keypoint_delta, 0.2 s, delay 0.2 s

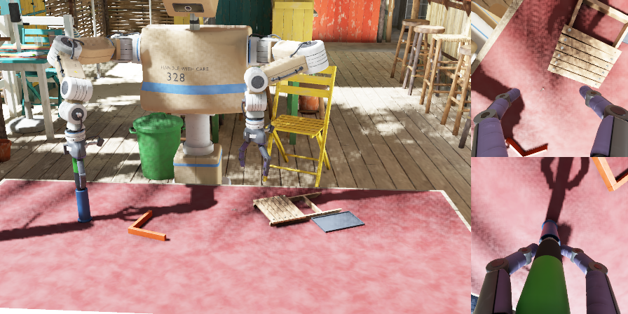R -500 688 1493, 0 100 0, 45 0 -89, 29, tips 0 -24 146, 0 22 146. L 66 676 1589, 0 100 0, 69 0 -72, 92, tips 0 55 146, 0 -54 147. Base. Camera 828, 0 37 93, 100 0 0

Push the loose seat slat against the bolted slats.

R500482499507500486493500514t500528488i500461480 L500500500502500496496500502t500500500i500500500
